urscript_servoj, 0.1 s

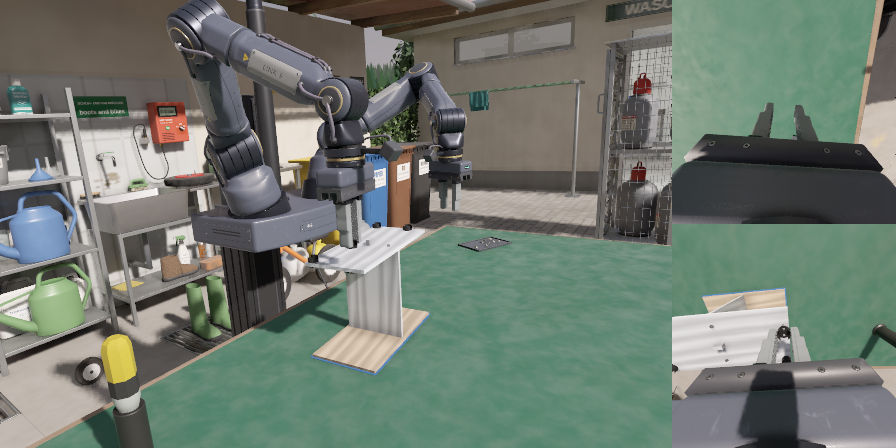R joints 29 35 23 87 -37 62 4, 503 -339 246, -1 0 -100, 9 -100 0, 19. L joints 36 48 53 107 114 -66 -56, 444 203 194, -2 1 -100, -96 28 2, 30. Torso joints 595. Base. Camera 929 -908 436, -61 76 -23, 79 61 -7
servoj([0.4979, 0.6041, 0.4017, 1.5245, -0.6491, 1.0871, 0.0622]) # right
rq_move(211) # right
servoj([0.6293, 0.8380, 0.9195, 1.8711, 1.9977, -1.1601, -0.9804]) # left
rq_move(186) # left
set_torso([0.595])
set_base([0.000, 0.000, 0.0000])

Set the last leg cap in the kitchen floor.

servoj([0.4947, 0.6318, 0.3861, 1.5460, -0.6713, 1.0324, 0.0787]) # right
rq_move(255) # right
servoj([0.7394, 0.7967, 0.8735, 1.8732, 2.0052, -1.1027, -0.8831]) # left
set_base([0.000, 0.000, 0.0002])
